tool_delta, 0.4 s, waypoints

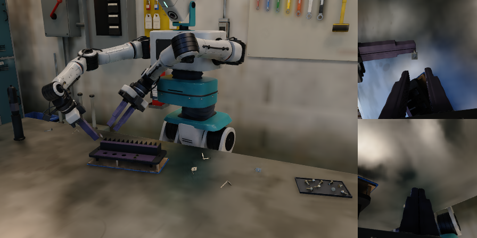R -352 450 1214, 44 82 36, -37 -20 91, 0. L -271 403 1214, -57 72 -39, 54 69 49, 28. Base. Camera 495, 0 29 96, 100 0 0

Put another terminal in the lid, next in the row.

R500500500500500500500 L509498528505501513500 B500500500
